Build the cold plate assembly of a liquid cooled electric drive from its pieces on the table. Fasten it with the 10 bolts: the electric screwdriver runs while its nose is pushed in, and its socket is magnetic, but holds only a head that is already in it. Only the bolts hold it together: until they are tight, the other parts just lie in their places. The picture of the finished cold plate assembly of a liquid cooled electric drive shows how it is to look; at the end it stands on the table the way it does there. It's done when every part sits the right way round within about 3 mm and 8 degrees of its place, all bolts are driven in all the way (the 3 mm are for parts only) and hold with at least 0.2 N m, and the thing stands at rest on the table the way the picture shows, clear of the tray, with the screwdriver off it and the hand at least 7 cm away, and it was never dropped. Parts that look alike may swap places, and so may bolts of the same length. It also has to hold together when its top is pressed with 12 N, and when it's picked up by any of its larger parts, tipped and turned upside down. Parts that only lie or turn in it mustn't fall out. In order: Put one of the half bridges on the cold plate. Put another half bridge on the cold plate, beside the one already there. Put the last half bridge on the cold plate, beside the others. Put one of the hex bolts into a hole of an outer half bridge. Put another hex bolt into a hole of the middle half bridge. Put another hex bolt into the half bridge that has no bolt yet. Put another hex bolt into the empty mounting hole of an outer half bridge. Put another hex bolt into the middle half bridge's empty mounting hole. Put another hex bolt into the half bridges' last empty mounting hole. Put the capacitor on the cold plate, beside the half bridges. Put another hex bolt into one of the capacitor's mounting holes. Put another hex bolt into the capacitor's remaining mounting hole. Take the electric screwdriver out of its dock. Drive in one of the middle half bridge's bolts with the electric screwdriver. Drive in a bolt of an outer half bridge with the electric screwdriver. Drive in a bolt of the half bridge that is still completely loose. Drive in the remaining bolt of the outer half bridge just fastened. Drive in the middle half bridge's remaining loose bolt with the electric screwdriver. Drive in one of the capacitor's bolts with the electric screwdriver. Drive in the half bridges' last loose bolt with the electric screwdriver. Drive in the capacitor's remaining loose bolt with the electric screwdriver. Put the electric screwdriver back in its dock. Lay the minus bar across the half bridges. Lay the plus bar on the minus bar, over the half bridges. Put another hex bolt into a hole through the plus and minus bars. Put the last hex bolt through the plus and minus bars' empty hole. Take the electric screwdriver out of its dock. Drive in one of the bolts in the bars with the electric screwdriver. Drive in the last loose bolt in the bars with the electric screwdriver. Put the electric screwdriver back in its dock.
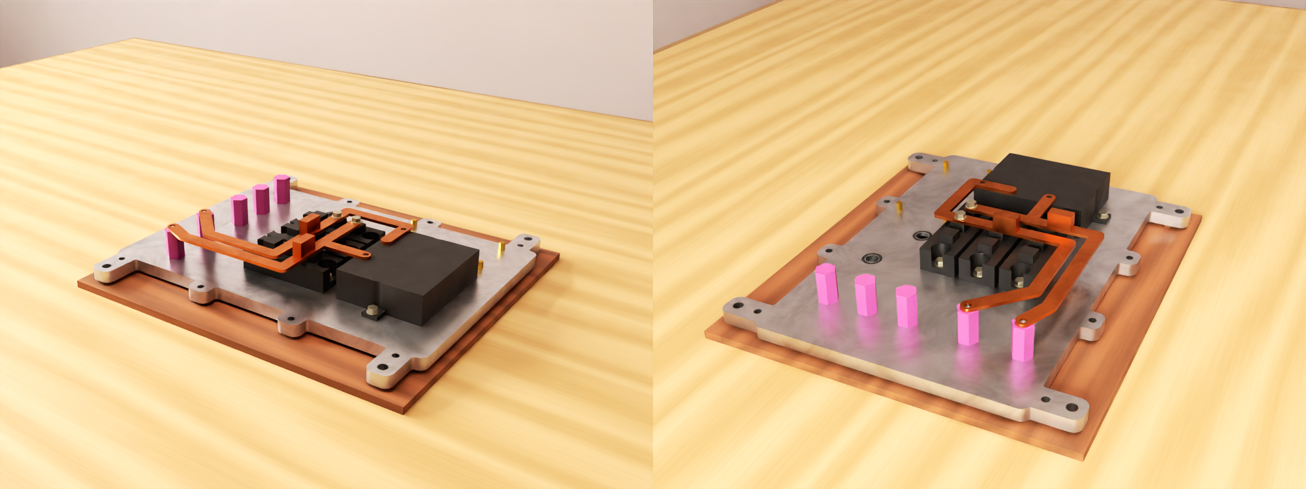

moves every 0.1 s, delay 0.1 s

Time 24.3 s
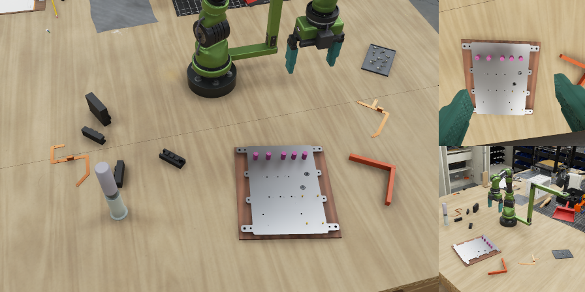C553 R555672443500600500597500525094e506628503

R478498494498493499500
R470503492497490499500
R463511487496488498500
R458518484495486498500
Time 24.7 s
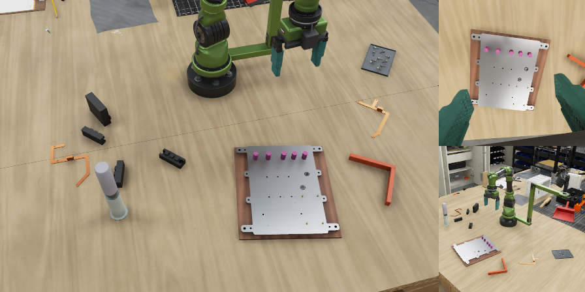C553 R542674439502600495592500538094e501626508

R456522482495486498500
R455523482495486498500
R454523483496486497500
R453523484496486497500
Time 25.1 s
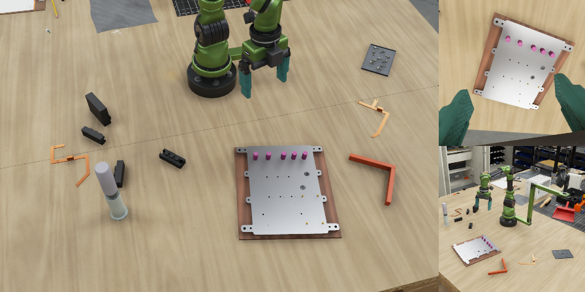C553 R523684432508599490582499557094e496625512

R453524486496486497500
R453525490495486497500
R453525493496486497500
R453524494496485497500
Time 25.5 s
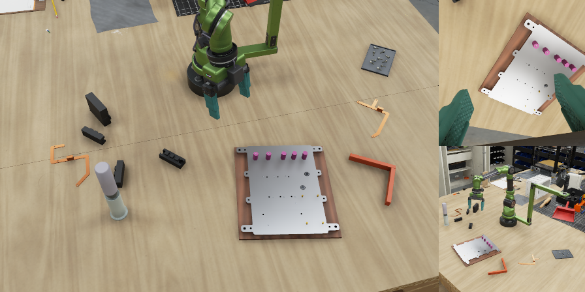C553 R503694427516598486568499573094e494625512

R454526496497485497500
R454526498497486496500
R455526497497486496500
R455526495497485496500
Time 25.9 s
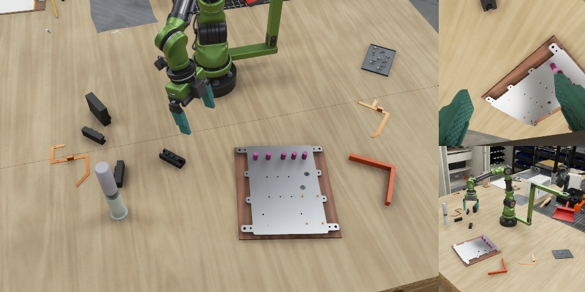C553 R485704426524596486553499585094e493626507

R455526494497485496500
R455527493497486495500
R455527493498486495500
R455527493498485496500
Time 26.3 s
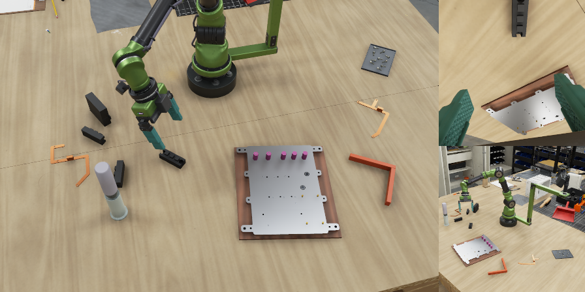C553 R464717423535593489532499595094e487633486

R456527493498485496500
R457528494499486495500
R457529494499486495500e458533473
R458529493499486496500e451536482
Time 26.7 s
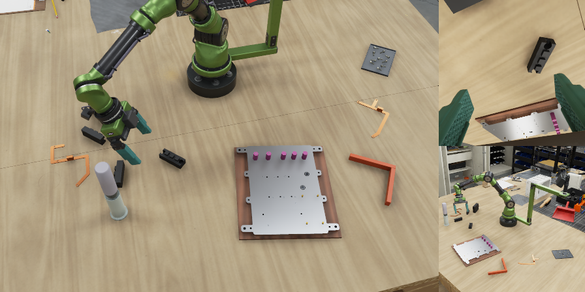C553 R447727420543590495513499599094e476642474

R461529493499487496500e448538491
R464528494500489496500e447540500
R470524495500492497500e453537505
R477519496499494499500e465532506
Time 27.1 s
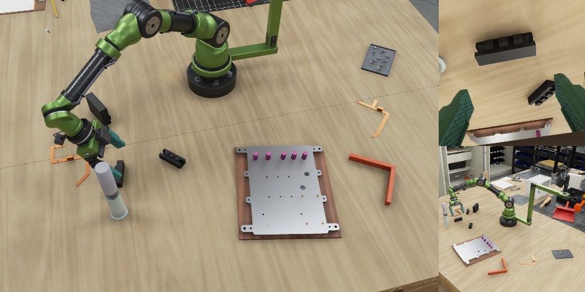C553 R431740418549587503495499600094e454658469

R486514497
R493509498500499500500e490512502
R497504499
hold
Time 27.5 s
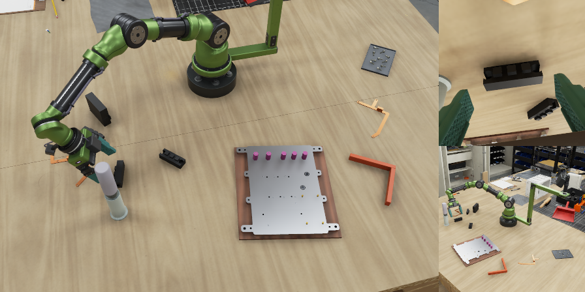C553 R425745417550587505490499600094e443668470

hold
hold
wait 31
R501503500
R502506501500501500500
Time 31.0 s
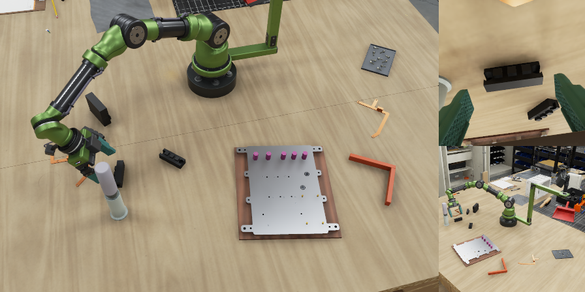C553 R425745417550587505490500600094e443669471

R503511501500503500500e503499497
R503515501500504500500e505500495
R503517501500503500500
R504516501500502500500e503502495
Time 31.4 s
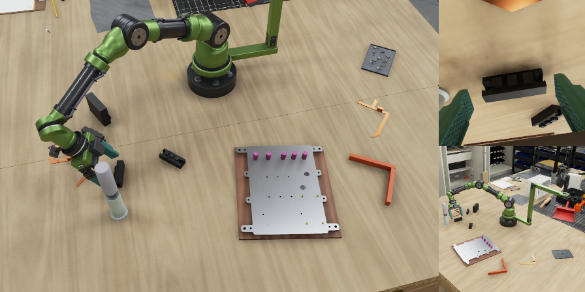C553 R427751417550587503495499600094e444669469

R504512501
R503507501
R501503501
R500501500
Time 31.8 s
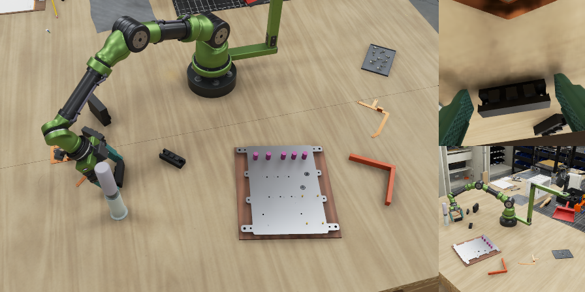C553 R428755418550587503496500600094e445669468

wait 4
R500500500500500500460
R500500500500500500460
R500500500500500500460
hold
hold
R500500500500500500460
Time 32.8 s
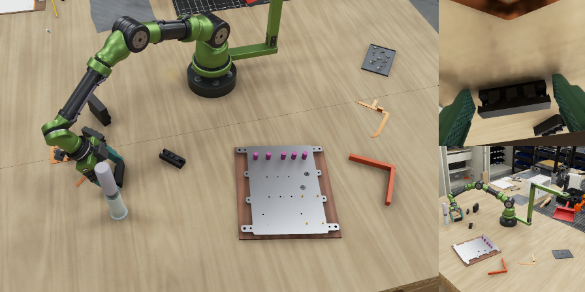C553 R428755418550587503496500600083e445670468

R500500500500500500490
R500500500500500500490
R500500500500500500490
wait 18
R500496500
R501492500
R504487500500500501500
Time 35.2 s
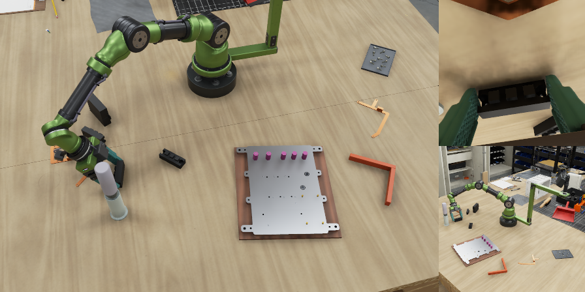C553 R428754418550587502496500600076e445668469

R508483499500500503500
R516481498499500507500
R525482497499500511500
R535485496500500515500
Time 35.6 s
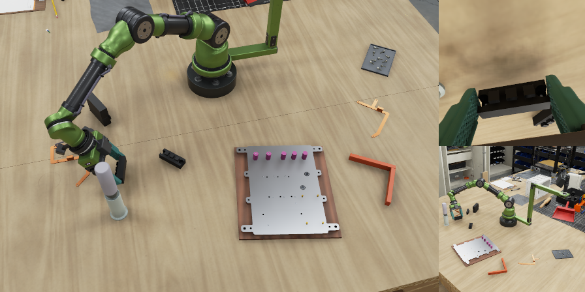C553 R432748417545589502496500600076e449661470

R542488495500500517500
R546491495499500519500
R547493496499500520500
R548493496499500521500
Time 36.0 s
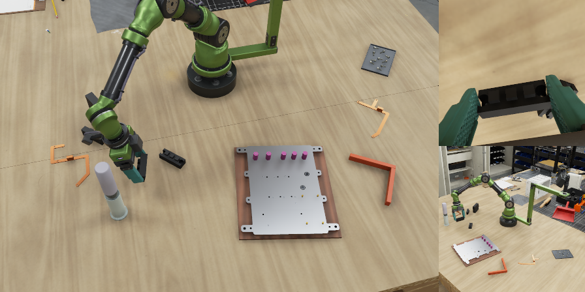C553 R451742415518598501496500600076e473642474

R548494496499501521500
R549495496499501521500
R549496496500500520500
R548497495500500520500e547501498
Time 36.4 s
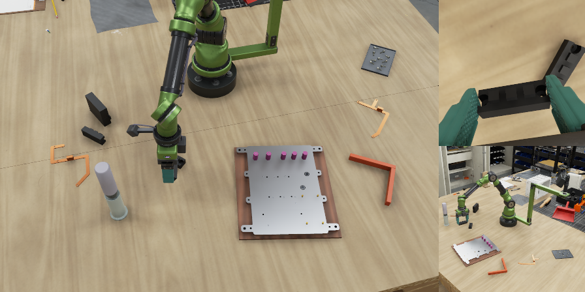C553 R472740413486599499496500600076e493637476

R548498493499501521500
R549498493499501521500
R549497494499500521500
R550497495499500521500
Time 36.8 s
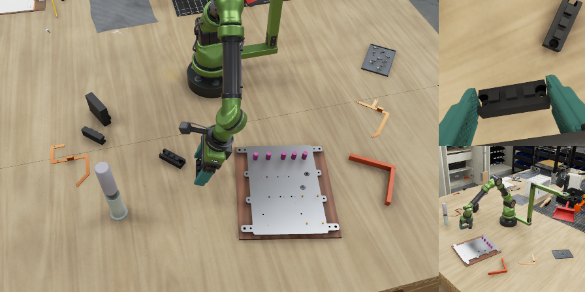C553 R490739411460592499497500600076e508640474

R550497495499500521500
R550498495499500520500
R549498495500500520500
R547500495500500519500
